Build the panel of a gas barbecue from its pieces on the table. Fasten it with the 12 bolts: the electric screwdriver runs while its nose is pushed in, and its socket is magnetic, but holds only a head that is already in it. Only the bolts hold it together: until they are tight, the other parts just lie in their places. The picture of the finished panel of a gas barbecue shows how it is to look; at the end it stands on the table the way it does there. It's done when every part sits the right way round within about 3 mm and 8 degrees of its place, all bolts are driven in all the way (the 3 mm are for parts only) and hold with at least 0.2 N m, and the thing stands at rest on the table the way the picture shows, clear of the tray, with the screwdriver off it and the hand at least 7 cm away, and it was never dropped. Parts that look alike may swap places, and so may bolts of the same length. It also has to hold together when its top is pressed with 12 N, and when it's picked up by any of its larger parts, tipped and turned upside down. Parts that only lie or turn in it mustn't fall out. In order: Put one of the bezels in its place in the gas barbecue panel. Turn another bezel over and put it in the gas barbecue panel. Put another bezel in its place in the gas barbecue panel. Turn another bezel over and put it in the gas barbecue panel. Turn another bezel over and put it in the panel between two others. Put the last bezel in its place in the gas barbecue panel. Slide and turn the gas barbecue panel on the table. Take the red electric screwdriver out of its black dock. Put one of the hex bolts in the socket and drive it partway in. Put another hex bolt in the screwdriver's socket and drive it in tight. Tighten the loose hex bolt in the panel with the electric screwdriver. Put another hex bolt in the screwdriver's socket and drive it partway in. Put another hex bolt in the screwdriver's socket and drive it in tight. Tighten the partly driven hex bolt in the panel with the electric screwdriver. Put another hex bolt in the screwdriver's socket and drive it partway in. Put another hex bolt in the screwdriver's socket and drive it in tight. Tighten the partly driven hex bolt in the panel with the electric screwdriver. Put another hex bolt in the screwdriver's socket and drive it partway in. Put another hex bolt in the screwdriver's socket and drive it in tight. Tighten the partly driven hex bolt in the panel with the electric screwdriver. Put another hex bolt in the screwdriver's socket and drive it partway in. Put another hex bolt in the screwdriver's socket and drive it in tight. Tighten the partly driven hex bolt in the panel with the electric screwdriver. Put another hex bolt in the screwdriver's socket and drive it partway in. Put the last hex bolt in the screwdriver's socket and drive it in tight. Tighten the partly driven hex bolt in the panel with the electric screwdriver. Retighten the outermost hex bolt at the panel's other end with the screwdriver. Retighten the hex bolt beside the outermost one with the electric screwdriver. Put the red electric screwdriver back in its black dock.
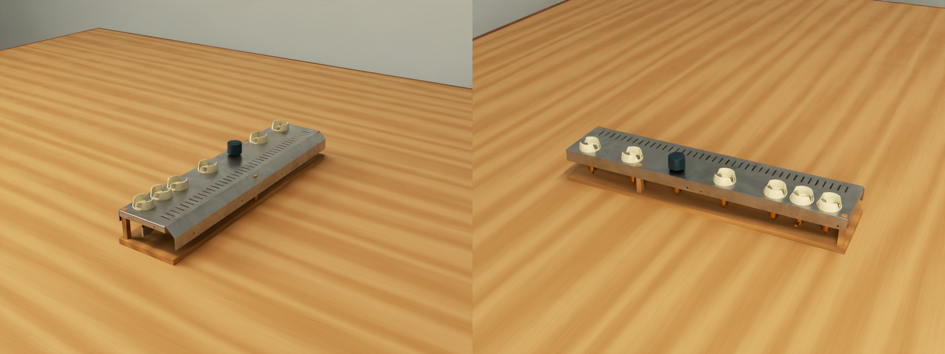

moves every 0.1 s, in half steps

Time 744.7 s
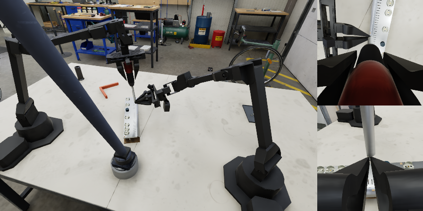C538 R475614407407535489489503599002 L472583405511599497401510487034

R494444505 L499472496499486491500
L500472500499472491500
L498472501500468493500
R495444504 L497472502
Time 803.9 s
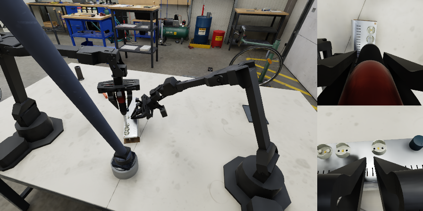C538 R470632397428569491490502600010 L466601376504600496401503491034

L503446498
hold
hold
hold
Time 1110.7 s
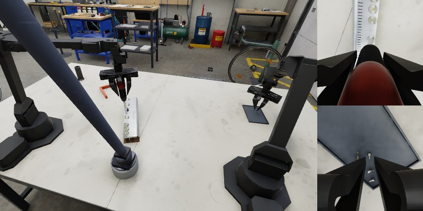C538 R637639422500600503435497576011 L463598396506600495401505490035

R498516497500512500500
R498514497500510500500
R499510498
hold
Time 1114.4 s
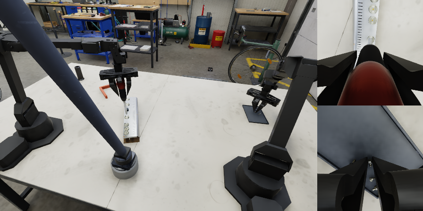C538 R637642421499600502440498580006 L463598396506600495401505490035

R500480517505494496500
R498488518503494498500
R498490518503494498500
R502494516
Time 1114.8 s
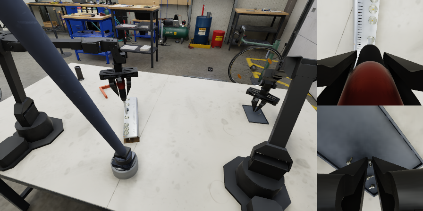C538 R636642422499600502438498579006 L463598396506600495401505490035

R503494515
hold
hold
hold
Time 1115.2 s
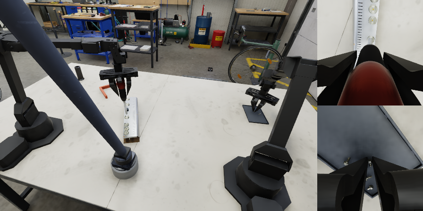C538 R636642423499600502438498578006 L463598396506600495401505490035

hold
R504490509505498496505
hold
hold
hold
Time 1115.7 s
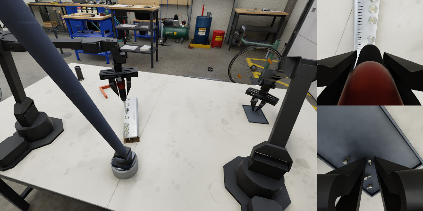C538 R637642423500600503437498578011 L463598396506600495401505490035

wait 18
R503488508
R509486513503494498500
R513486518
R516486518503494498500
R513488515503496500500
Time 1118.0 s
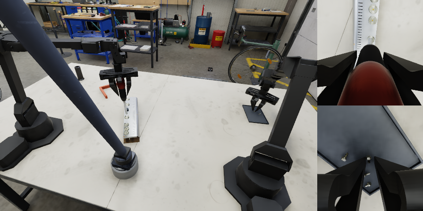C538 R637642424500600503435498576011 L463598396506600495401505490035

R513490511
R510492510
R509492509503500498500
R507492510
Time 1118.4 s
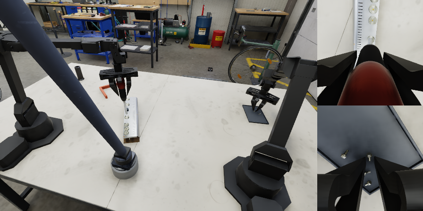C538 R638643424499600502434498575011 L463598396506600495401505490035

R507492510505500496500
hold
hold
hold
R505492506
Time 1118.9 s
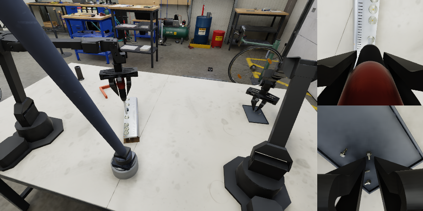C538 R638643425500600503434498575011 L463598396506600495401505490035

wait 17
R506480508505500496500
R505462511506500495500
R505456511
hold
R504468509506500495500
R502488506503500498500
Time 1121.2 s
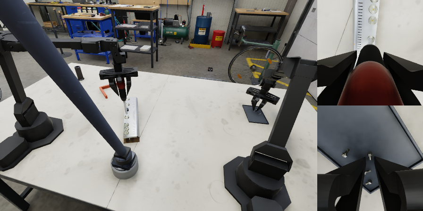C538 R638642424500600502435498576011 L463598396506600495401505490035

R501496504502500499500
R500500503
hold
R500500503
hold
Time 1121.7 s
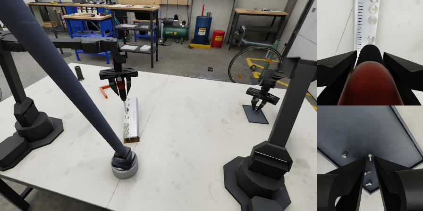C538 R638643424500600502435498576011 L463598396506600495401505490035

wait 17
R501494504
R503486508503500498500
R506480508505500496489
R506478508
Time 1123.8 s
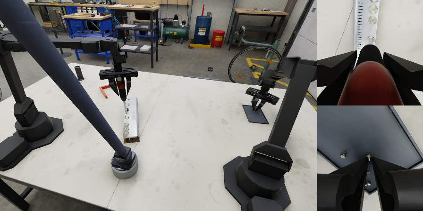C538 R638643425500600502434498575002 L463598396506600495401505490035

hold
hold
R507478507
hold
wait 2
